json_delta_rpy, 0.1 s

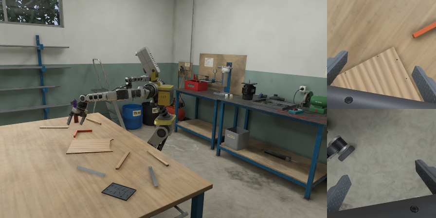R 399 -261 181, 0 0 -100, 88 -47 0, 110. L 499 562 151, 36 16 -92, -26 -93 -26, 110. Base. Camera -537 2019 708, 23 -94 -25, -97 -24 3

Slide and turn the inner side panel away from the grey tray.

{"left": {"position": {"x": -0.7, "y": 17.5, "z": -15.0}, "rotation": {"roll": -2.4, "pitch": -1.8, "yaw": 6.8}}}
